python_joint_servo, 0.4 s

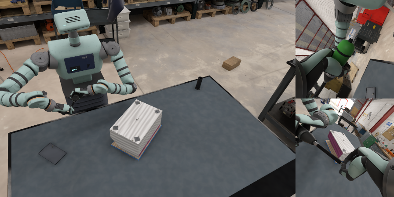R joints 64 64 -37 103 133 -85 8, 470 -151 296, -16 14 -98, 35 93 8, 0, tips 15 35 90, 16 45 91, 6 38 52. L joints 43 20 -38 121 99 -67 -24, 318 -107 257, 5 -65 -76, 34 72 -60, 0, tips 12 -34 103, 17 -39 104, 4 -37 101. Torso joints 248. Base. Camera 1314 -112 1151, -64 34 -69, 42 90 5
right.servo_j([1.117, 1.109, -0.652, 1.799, 2.326, -1.487, 0.134])
right.gripper.move(0.000)
right.move_thumb(0.015, 0.035, 0.090)
right.move_index(0.016, 0.045, 0.091)
right.move_middle(0.006, 0.038, 0.052)
left.servo_j([0.745, 0.356, -0.656, 2.110, 1.733, -1.164, -0.422])
left.gripper.move(0.000)
left.move_thumb(0.012, -0.034, 0.103)
left.move_index(0.017, -0.039, 0.104)
left.move_middle(0.004, -0.037, 0.101)
torso.move(0.248)
base.move(0.000, 0.000, 0.000)

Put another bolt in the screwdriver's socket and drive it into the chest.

right.servo_j([1.144, 1.105, -0.677, 1.791, 2.330, -1.510, 0.160])
right.move_thumb(0.016, 0.040, 0.087)
right.move_index(0.017, 0.040, 0.088)
right.move_middle(0.006, 0.037, 0.053)
left.servo_j([0.748, 0.358, -0.656, 2.112, 1.733, -1.166, -0.418])
left.move_thumb(0.018, -0.053, 0.095)
left.move_index(0.015, -0.020, 0.092)
left.move_middle(0.004, -0.036, 0.101)
